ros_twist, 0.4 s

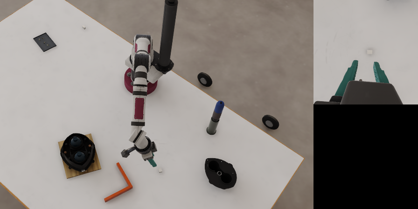R 342 350 101, -24 18 -95, 62 79 -1, 36. Camera 989 764 1655, -47 -31 -83, -63 78 6

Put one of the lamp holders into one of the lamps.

twist: {linear: {x: -0.023, y: 0.048, z: -0.117}, angular: {x: 0.03, y: 0.05, z: 0.07}}
gripper: {position: 0.036}
